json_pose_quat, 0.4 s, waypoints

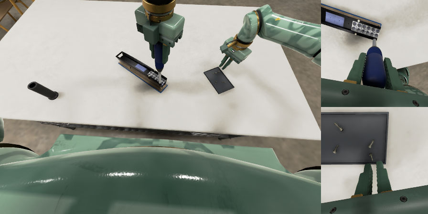R 594 -301 39, 0 1 -100, 77 64 0, 10. L 445 25 221, 0 0 -100, -50 -86 0, 32. Base. Camera 164 3 489, 36 2 -93, 7 -100 0
{"right": {"position": [0.594, -0.301, 0.039], "rotation": [0.002, -0.423, -0.906, -0.003], "gripper": 0.010}, "left": {"position": [0.445, 0.025, 0.221], "rotation": [0.000, 0.966, -0.260, 0.001], "gripper": 0.032}, "base": [0.000, 0.000, 0.000]}

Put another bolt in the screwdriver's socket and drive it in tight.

{"right": {"position": [0.593, -0.302, 0.040], "rotation": [0.002, -0.427, -0.904, -0.007]}, "left": {"position": [0.445, 0.025, 0.217], "rotation": [-0.001, 0.965, -0.263, 0.000], "gripper": 0.000}, "base": [0.000, -0.001, 0.000]}
